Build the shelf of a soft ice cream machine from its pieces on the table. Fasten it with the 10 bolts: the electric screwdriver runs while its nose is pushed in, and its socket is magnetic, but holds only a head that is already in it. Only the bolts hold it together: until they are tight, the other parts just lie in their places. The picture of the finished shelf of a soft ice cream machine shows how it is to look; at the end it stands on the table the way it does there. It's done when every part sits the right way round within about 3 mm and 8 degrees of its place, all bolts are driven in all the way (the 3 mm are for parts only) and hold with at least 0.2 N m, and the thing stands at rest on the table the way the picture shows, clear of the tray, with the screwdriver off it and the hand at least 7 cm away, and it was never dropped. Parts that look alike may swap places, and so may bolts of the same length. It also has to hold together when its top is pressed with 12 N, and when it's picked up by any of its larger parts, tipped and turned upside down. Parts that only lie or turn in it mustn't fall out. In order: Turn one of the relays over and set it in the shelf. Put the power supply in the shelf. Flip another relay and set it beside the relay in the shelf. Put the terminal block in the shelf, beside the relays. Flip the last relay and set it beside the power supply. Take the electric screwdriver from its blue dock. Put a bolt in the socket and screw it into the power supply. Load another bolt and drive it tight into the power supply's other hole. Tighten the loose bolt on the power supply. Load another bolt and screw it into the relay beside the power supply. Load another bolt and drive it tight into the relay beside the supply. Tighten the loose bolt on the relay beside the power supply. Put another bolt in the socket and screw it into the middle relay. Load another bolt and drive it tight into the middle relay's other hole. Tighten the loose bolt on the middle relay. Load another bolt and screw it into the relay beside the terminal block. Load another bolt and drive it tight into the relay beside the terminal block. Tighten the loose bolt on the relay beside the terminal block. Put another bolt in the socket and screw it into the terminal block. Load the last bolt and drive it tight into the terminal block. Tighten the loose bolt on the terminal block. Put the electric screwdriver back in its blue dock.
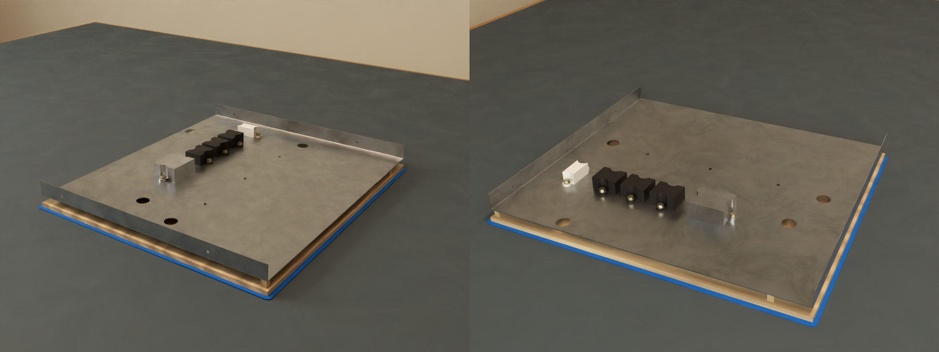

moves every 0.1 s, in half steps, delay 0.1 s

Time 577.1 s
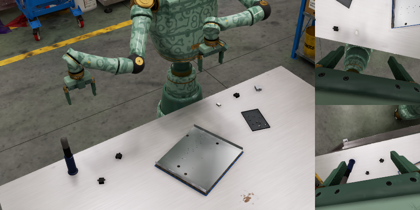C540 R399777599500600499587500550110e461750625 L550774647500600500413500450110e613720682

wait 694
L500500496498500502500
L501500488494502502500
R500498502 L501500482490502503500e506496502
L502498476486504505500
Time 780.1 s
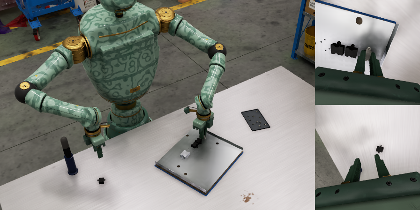C540 R418813546500600501550501413036e352741569 L537840593499600499563501578012e559760658

L502512500
hold
L502514502
hold
hold
hold
L502514502500500500500
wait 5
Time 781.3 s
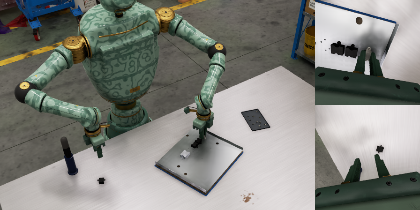C540 R418813546500600501550501413036e352741569 L537840593499600499563501577012e559760658

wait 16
L502512502
L502510502
L500506502
L500502502
L500500502
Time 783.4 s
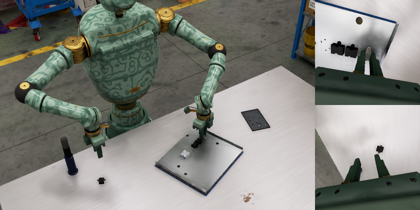C540 R418813546500600501550501413036e352741569 L537840593500600499563501577012e560760658

L500498502
L500500502498500500500
L500504502
L500506502
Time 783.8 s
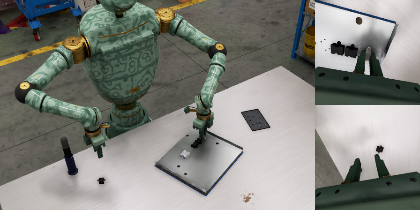C540 R418813546500600501550501413036e352741569 L537840593499600499563501577012e560760659

L500510502500500502500
R500500500 L502512500
hold
L502514500
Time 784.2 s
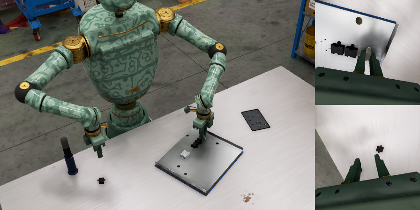C540 R418813546500600501550500413036e352741569 L538840593499600498563503577012e560760659

hold
hold
hold
hold
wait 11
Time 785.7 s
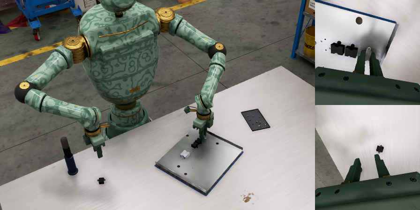C540 R418813546500600501550500413036e352741569 L538840593499600498563502577012e560760659

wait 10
L500510502
L500508502
L500504502
L500502502
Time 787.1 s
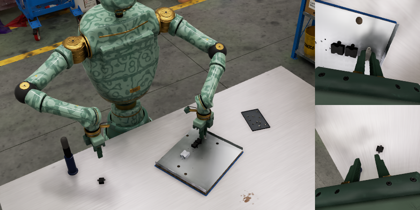C540 R418813546500600501550501413036e352741569 L538840593499600498563502577012e560760659

L500500502
hold
L500502500
L500504500
L498506500
L498510500
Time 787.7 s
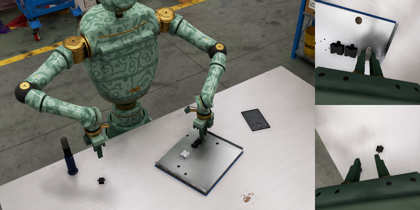C540 R418813546500600501550501413036e352741569 L538840593499600498563502577012e560760659

L498512500
L498510502
hold
hold
hold
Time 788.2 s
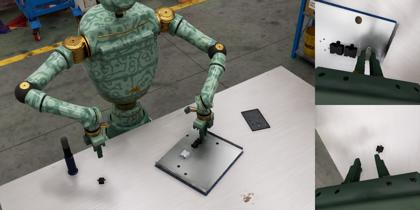C540 R418813546500600501550501413036e352741569 L538841593499600498563502578012e560761659

hold
hold
hold
hold
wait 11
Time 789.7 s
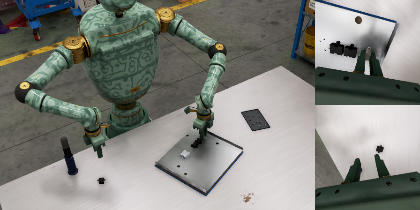C540 R418813546500600501550501413036e352741569 L538841593499600498563502577012e560761659

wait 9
L498508502
L498506502
L500502502
L498500502
L498498502
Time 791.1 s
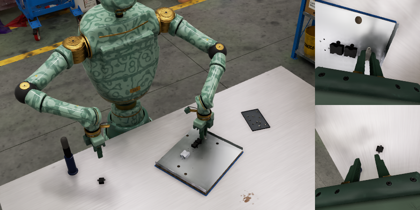C540 R418813546500600501550501413036e352741569 L538841593499600498563502577012e560761659

L496498502
L496500502498500500500
L496504502
L496506502500500502500
L496508502
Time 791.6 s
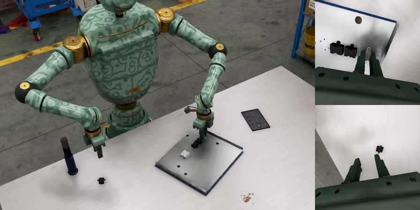C540 R418813546500600501550501413036e352741569 L538841593499600497563503577012e560761660

L496510504
hold
hold
hold
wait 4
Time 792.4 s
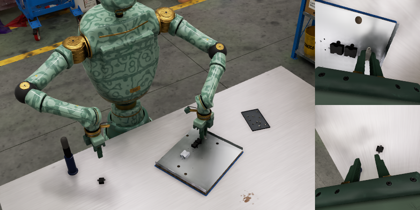C540 R418813546500600501550501413036e352741569 L538841593499600497563503577012e560761660

hold
hold
hold
hold
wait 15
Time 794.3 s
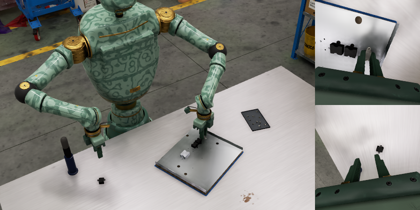C540 R418813546500600501550501413036e352741569 L538841593499600497563503577012e560761660

L496508502
L496506502
L496502502
L498500502
L496500502
hold
L496504502
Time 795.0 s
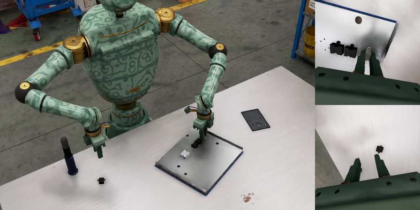C540 R418813546500600501550501413036e352741569 L538841593499600497563503577012e560761660

L494506502
L496510502
L496512504
hold
R500500500
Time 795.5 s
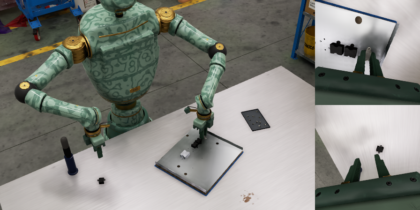C540 R418813546500600501550501413036e352741569 L538841593499600497563503577012e560761660

hold
hold
hold
hold
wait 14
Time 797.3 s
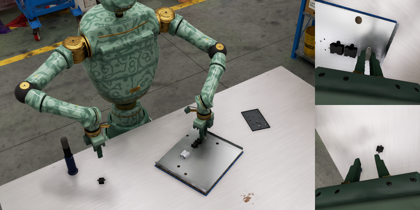C540 R418813546500600501550501413036e352741569 L538841593499600497563503577012e560761660

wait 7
L496510502
L496506502
L496502502
L496500502
L496498502
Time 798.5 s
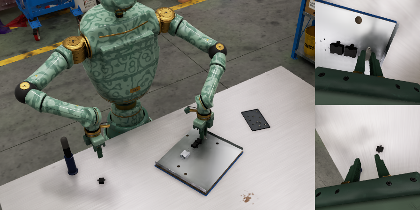C540 R418813546500600501550501413036e352741569 L538841593499600497563503577012e560761660

L494498502
L494500502
L494504504
L494506504
L494508504
L494510504
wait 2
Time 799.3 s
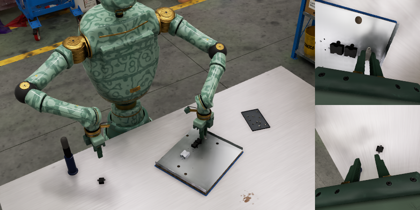C540 R418813546500600501550501413036e352741569 L538841593499600497563503577012e560761660

hold
hold
hold
hold
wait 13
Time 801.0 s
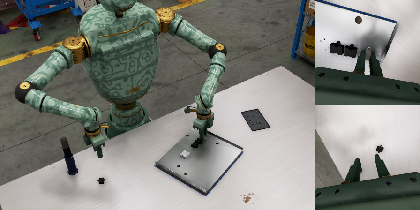C540 R418813546500600501550501413036e352741569 L538841593499600497563503577012e560761660

hold
hold
hold
hold
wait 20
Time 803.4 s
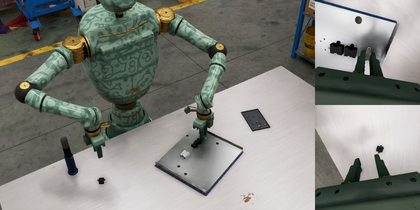C540 R418813546500600501550501413036e352741569 L538841593499600497563503577012e560761660

hold
hold
hold
hold
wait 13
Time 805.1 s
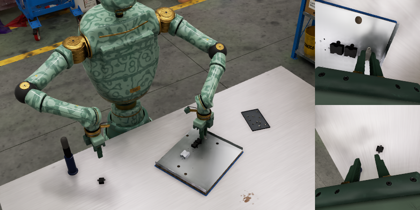C540 R418813546500600501550501413036e352741569 L538841593499600497563503577012e560761660

hold
hold
hold
hold
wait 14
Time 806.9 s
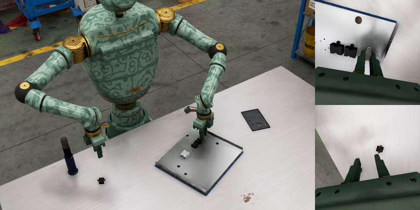C540 R418813546500600501550501413036e352741569 L538841593499600497563503577012e560761660

hold
hold
hold
hold
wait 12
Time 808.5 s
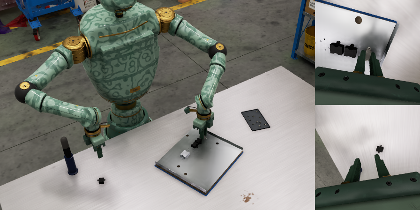C540 R418813546500600501550501413036e352741569 L538841593499600497563503577012e560761660

hold
hold
hold
hold
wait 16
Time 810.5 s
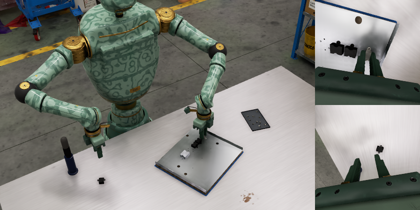C540 R418813546500600501550501413036e352741569 L538841593499600497563503577012e560761660

hold
hold
hold
hold
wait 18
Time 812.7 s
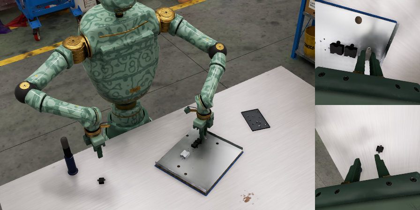C540 R418813546500600501550501413036e352741569 L538841593499600497563503577012e560761660

hold
hold
hold
hold
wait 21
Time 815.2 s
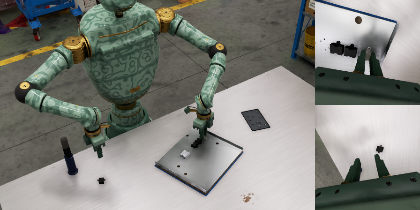C540 R418813546500600501550501413036e352741569 L538841593499600497563503577012e560761660

hold
hold
hold
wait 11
L496510504502500502514
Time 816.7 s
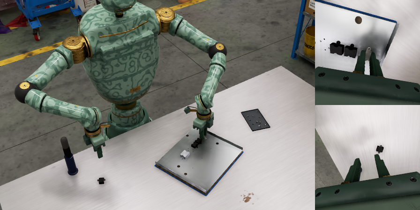C540 R418813546500600501550501413036e352741569 L538841593499600497563503577012e560761660

L496506504502500502506
L500498500500500500495
L498490498
L502480502500500500496
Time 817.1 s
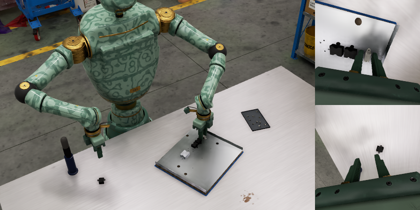C540 R418813546500600501550501413036e352741569 L537841594499600498563503577021e560761659

L504458506
L507440511
L520440531
L533450554
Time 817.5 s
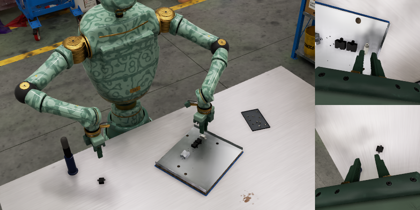C540 R418813546500600501550501413036e352741569 L539831595499600497563503577017e563756661

L544458567502500500500
L547462573
L551462576504500498500
L553460576
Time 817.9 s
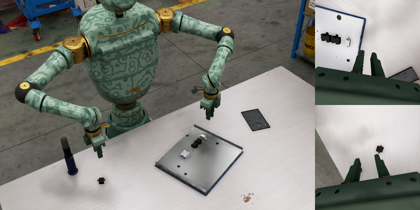C540 R418813546500600501550501413036e352741569 L548822610499600498563502577017e570749676

L549462571
L544468567
L535476552
L524486534504500498500
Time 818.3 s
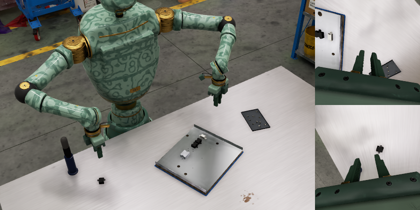C540 R418813546500600501550501413036e352741569 L559814625500600499563501578017e574743693

L511492515
hold
L500500502500500500500
hold
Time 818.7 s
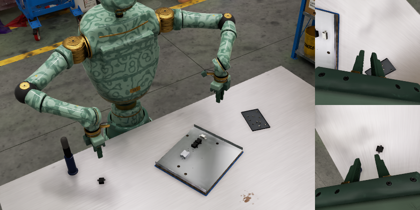C540 R418813546500600501550501413036e352741569 L561812628501600500563499577017e574741697

hold
hold
B500505500
B500516500
B500528500
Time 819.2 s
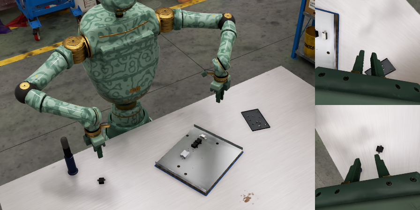C540 R419813546500600501550501413036e352741569 L561812628501600500563499577017e575741698

B499536500
B499538500
B500532500
B500520500
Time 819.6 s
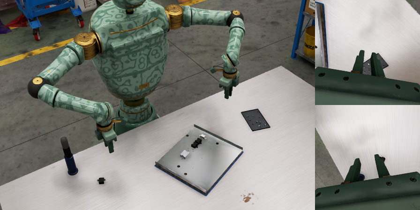C540 R432813554500600501550501413036e365741577 L574813636500600500563500577017e587741705

hold
hold
hold
hold
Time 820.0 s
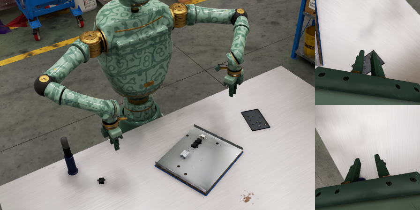C540 R435813557500600501550501413036e369741579 L578812638501600500563500577017e592741708

hold
hold
hold
hold
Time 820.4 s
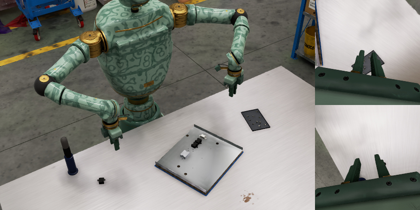C540 R436813557500600501550501413036e369741579 L578813639500600500563500577017e592741708

hold
hold
hold
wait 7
R500500500500500500505
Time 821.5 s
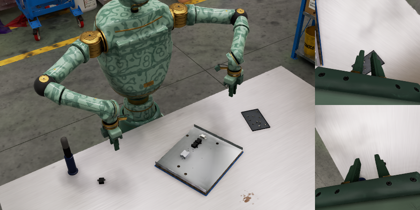C540 R436813557500600501550501413036e369741579 L578813638501600500563500577017e592741708

R494504494500504500500
R487510485500508500497
R478518468500516500500
R469528454500526500500
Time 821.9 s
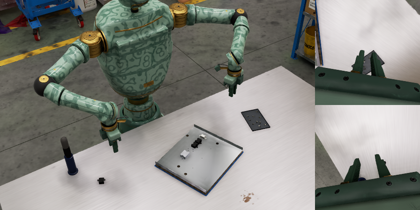C540 R434814554500600501546501411038e369741579 L578813638501600500563500577017e592741708

R462536443498532500500
R458540439498534500500
R456542437498532500500
R458544439498532500500
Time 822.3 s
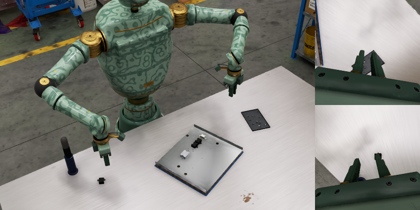C540 R425823541500600501523501403038e369744580 L578813638501600500563500577017e592741708

R469550454498524500500
R482554473498514500500
R493546489500508500500
R498530498
